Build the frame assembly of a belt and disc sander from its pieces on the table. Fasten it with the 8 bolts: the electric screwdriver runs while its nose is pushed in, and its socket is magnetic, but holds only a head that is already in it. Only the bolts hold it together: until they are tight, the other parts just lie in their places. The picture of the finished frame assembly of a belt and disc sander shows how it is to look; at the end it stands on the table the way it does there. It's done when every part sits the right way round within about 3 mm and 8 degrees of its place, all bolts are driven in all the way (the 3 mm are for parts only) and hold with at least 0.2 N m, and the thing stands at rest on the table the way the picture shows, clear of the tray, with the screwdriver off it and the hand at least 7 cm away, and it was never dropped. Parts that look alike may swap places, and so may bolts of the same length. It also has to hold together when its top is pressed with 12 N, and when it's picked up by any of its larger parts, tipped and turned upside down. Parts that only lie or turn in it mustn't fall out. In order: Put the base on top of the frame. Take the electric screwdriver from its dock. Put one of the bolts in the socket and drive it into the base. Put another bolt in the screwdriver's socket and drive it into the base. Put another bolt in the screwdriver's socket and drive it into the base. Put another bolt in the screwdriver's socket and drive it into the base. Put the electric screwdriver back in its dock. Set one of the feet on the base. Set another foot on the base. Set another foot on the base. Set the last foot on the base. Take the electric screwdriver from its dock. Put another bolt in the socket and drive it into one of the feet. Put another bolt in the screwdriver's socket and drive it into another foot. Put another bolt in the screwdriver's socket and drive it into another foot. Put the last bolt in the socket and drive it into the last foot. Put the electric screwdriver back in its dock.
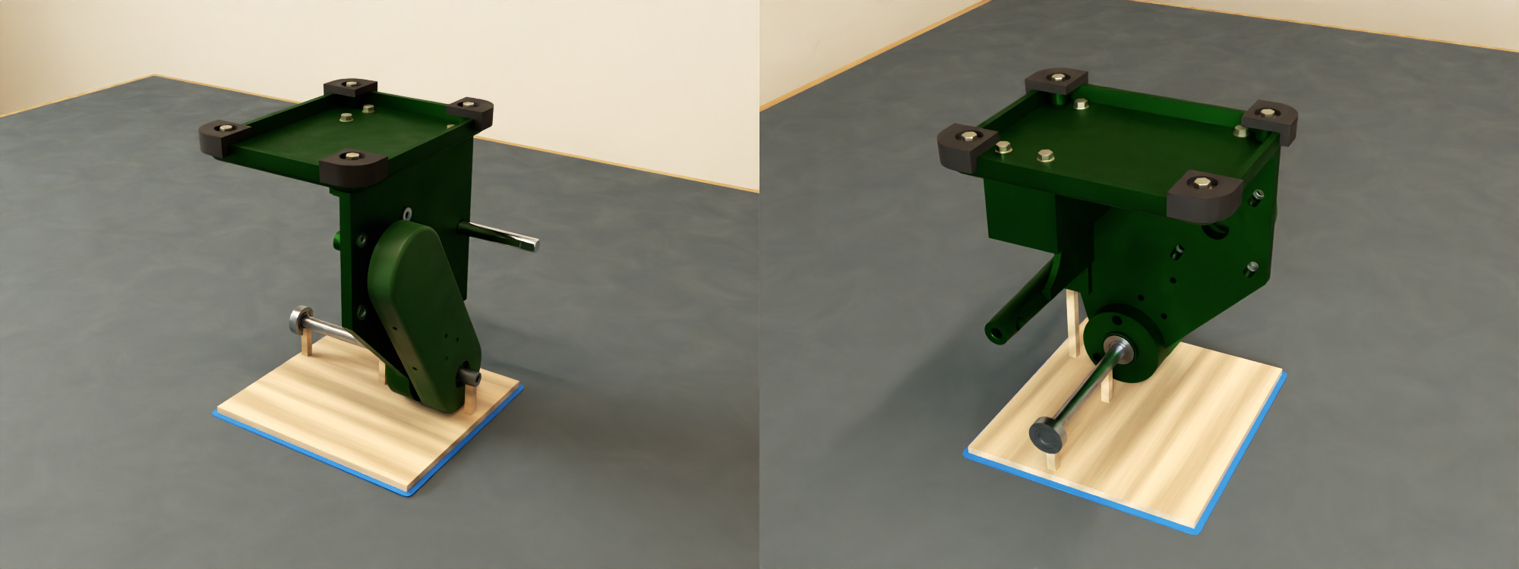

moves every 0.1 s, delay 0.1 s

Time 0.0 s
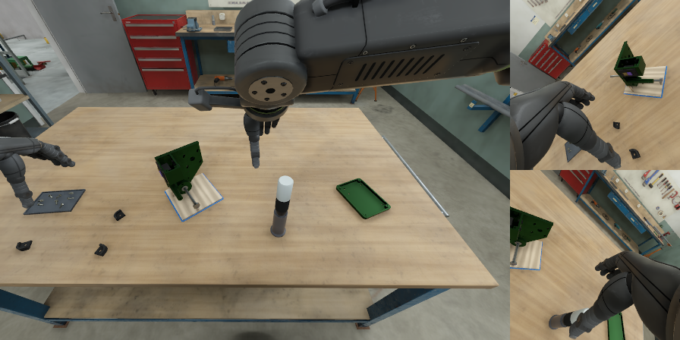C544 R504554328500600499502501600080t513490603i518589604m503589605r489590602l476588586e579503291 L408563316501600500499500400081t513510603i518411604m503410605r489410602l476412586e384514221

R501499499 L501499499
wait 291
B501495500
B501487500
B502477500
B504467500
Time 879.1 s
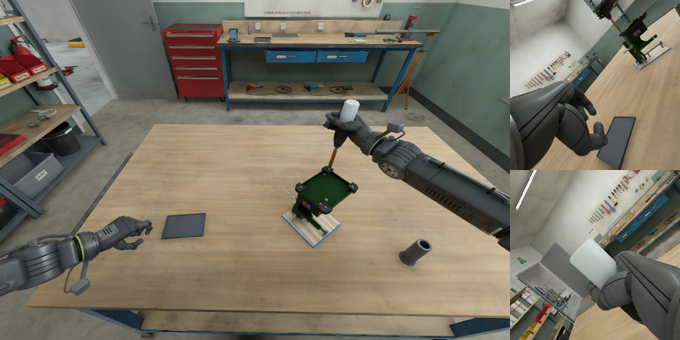C544 R547572376406497533533495594000t515543599i518545605m504534600r489541604l475556592e613575273 L421627318528590532442543431006t515474591i515448591m506464562r491467555l482467550e367557234

hold
Rr501497499
R500498498r501496499
hold
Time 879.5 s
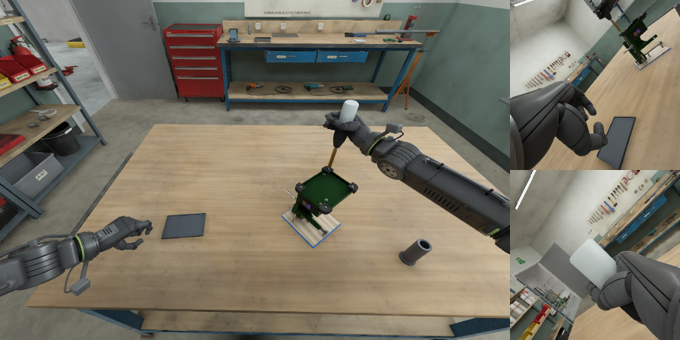C544 R547572377406497534534494594000t515543599i518545605m504534600r490539603l476556592e612576273 L421627318528590532442543431006t515474591i515448591m506464562r491467555l482467550e367557234

Rr500499500
Rr500502501
Rl499500500
hold
Rr500498499
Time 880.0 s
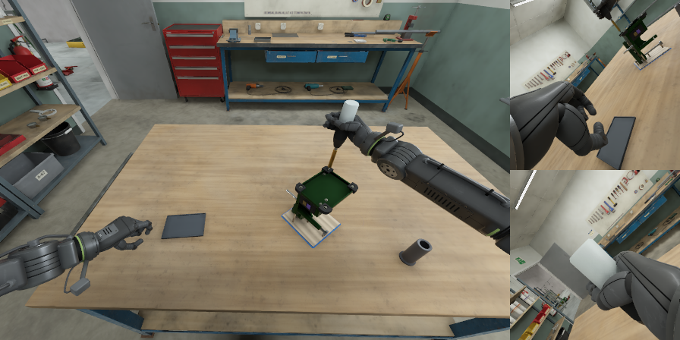C544 R547572376406497534534494594000t515543599i518545605m504534600r490541604l476556592e612576273 L421627318528590532442543431006t515474591i515448591m506464562r491467555l482467550e367557234

Ri498471482r500497498l501500500
Rl501499500
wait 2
Ri498471481
R499499498
hold
R499500498
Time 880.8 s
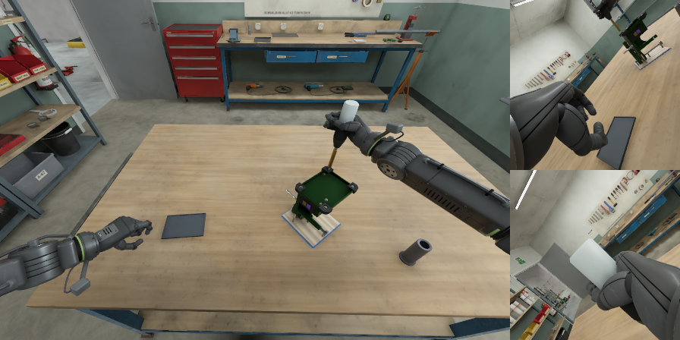C544 R547572376406497534534494594000t515543599i518545605m504534600r490539602l476556592e612576273 L421627318528590532442543431006t515474591i515448591m506464562r491467555l482467550e367557234

R499500499
R499500499
R499500498
R499500498
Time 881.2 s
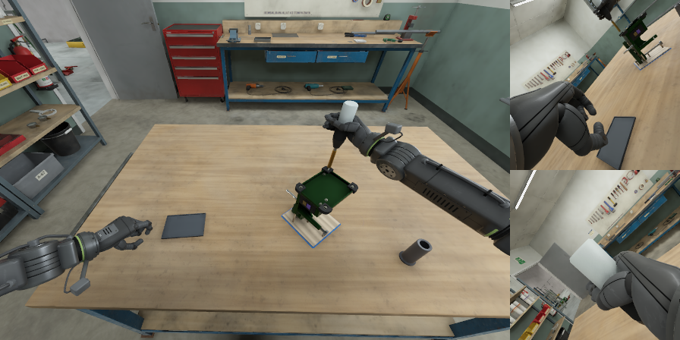C544 R547572377406497534534494594000t515543599i518545605m504534600r490539602l476556592e612576273 L421627318528590532442543431006t515474591i515448591m506464562r491467555l482467550e367557234

R499500498
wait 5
R500499498
hold
R499499496501500499500
